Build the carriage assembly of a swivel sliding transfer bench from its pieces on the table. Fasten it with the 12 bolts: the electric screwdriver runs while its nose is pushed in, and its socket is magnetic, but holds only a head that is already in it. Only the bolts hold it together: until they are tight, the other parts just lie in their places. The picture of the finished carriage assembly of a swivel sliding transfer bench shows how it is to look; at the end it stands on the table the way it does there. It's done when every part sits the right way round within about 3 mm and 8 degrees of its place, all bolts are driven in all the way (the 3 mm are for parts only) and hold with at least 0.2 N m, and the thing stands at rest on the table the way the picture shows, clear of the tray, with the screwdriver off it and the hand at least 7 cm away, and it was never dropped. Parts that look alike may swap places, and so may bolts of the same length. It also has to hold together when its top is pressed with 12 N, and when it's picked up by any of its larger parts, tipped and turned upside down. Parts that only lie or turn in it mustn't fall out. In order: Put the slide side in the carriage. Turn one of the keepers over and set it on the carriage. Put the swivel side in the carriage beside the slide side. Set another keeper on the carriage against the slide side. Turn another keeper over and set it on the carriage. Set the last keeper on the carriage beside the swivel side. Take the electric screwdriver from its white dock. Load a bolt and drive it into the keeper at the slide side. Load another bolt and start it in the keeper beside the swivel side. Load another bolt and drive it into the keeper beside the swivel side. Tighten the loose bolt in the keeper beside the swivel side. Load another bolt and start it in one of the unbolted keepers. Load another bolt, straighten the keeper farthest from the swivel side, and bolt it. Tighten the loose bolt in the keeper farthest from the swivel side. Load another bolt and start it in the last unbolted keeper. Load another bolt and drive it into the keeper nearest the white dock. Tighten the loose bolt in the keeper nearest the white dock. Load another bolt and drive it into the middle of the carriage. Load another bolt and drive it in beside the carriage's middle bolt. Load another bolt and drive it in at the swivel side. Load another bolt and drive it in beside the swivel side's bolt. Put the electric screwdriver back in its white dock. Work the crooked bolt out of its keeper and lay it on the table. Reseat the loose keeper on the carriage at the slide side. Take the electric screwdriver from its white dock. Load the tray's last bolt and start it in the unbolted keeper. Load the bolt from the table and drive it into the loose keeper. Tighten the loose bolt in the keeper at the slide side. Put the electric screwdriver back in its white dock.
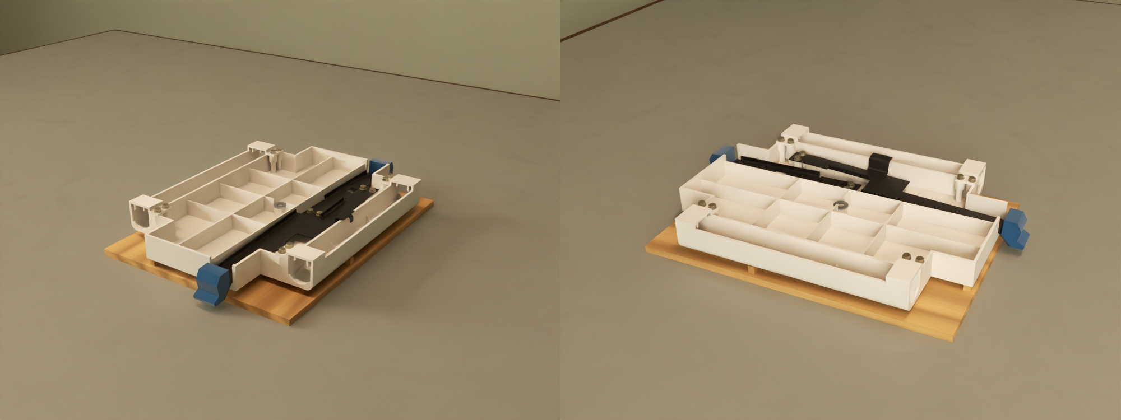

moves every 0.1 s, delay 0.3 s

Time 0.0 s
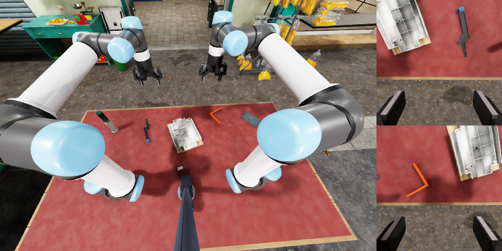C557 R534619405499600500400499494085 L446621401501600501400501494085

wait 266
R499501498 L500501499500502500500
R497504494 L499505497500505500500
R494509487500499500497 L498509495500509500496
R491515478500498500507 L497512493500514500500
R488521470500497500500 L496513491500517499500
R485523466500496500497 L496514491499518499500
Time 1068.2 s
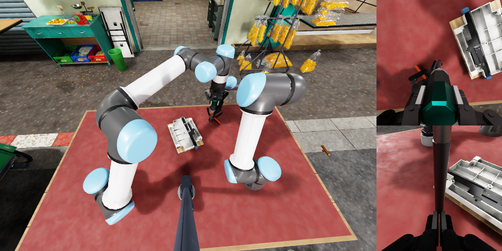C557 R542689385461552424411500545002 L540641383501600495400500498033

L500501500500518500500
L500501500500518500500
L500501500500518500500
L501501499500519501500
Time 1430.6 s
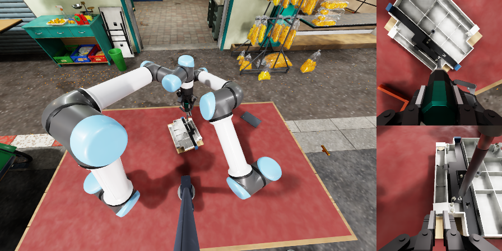C557 R503699407528564429407500463009 L498656393500600498411501545033

hold
hold
hold
hold
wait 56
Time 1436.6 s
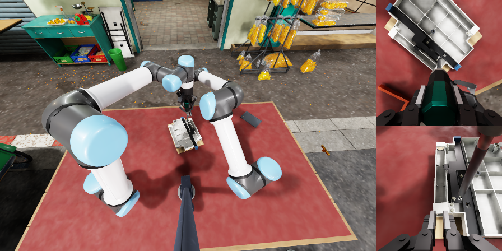C557 R503699407528564429407500463009 L498656393500600498411501545033

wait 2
R500503500 L500500500
R499509499 L500503499
R499516499 L500505498
R500520499 L500505497
R500520499 L500503498
R500516499
R500510499501500500500
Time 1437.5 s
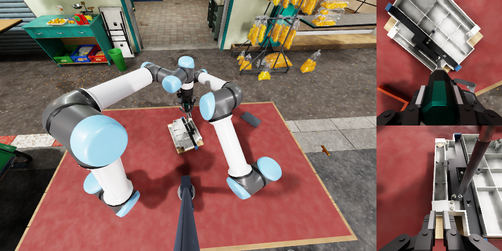C557 R503704407528564429407500463009 L498658392500600498411501545033

R500506499
R500505499
R499504498500500499497
hold
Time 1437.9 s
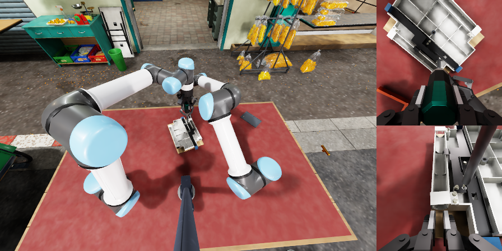C557 R503709406528565429407500463009 L498659392500600498411501545033

R499504498
R500504499500499500503
hold
hold
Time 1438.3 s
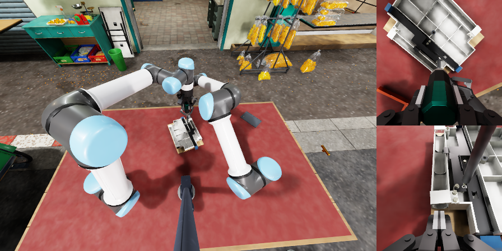C557 R503709406528564429407500463000 L498659392500600498411501545033

hold
R499504498
hold
hold
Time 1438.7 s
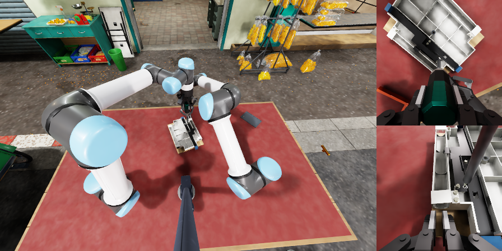C557 R503709407529564429407500463008 L498659392500600498411501545033

hold
hold
hold
hold
hold
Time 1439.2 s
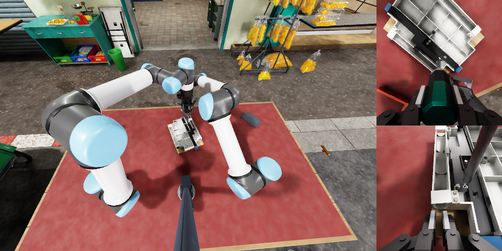C557 R503709407529564429407500463008 L498659392500600498411501545033

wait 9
L500500500
L500501500
hold
L500500500
L500501500
hold
L500500500
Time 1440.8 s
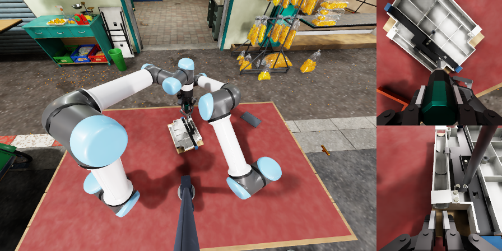C557 R503709407529564429407500463008 L498659392500600498411501545033

L500500500
L500501500
hold
L500500500
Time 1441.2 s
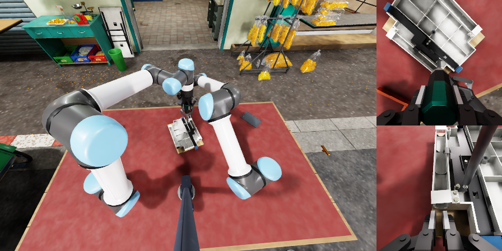C557 R503709407529564429407500463008 L498660392500600498411501545033

L500500500
hold
L500500500
L499501500
hold
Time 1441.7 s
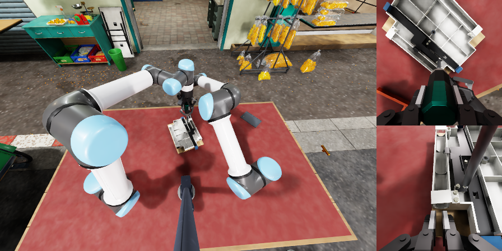C557 R503709407529564429407500463008 L498660392500600498411501545033

L500500499
hold
L501500500
L501500501
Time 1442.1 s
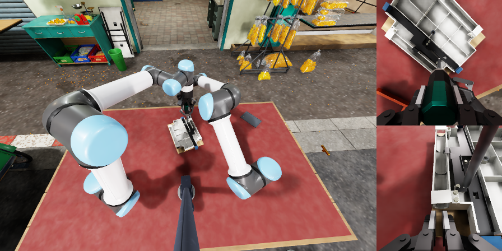C557 R503709407529564429407500463008 L498661392501600498411501545033

L501501501
L500501501
hold
L499501500
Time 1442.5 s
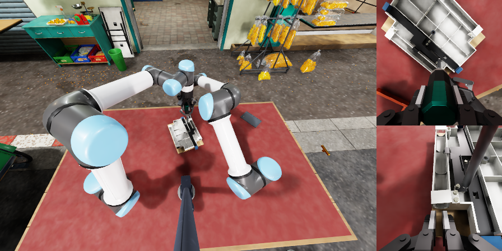C557 R503709407529564429407500463008 L498661392500600498411501545033

L499502500
L499502499
L500501499
L501500499
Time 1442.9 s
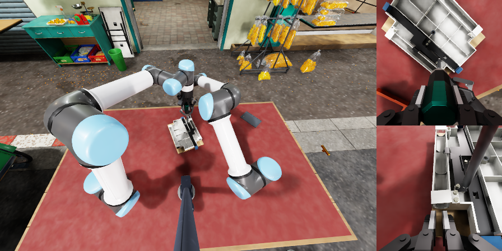C557 R503709407529564429407500463008 L498661392500600497411501545033

hold
L501501500
hold
L501501500
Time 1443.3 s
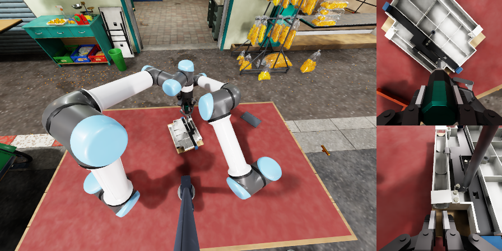C557 R503709407529564429407500463008 L498661392500600498411501545033

hold
hold
hold
hold
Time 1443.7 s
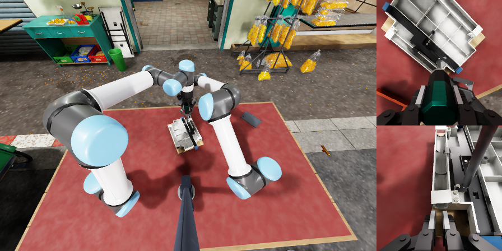C557 R503709407529564429407500463008 L498661392500600498411501545033

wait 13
L500501500
hold
L499501501
hold
hold
hold
hold
hold
